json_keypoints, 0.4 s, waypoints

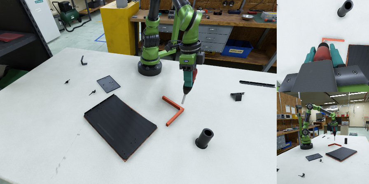R 400 -63 202, 21 12 -97, 50 -87 0, 41. Camera 678 -441 542, -65 33 -69, 47 88 -2
{"arm": {"points": [375.0, -77.8, 318.7, 384.7, -37.2, 202.1, 415.0, -89.7, 202.1]}}

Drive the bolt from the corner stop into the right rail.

{"arm": {"points": [375.0, -79.0, 295.1, 387.1, -42.7, 178.6, 412.4, -86.5, 178.6]}}
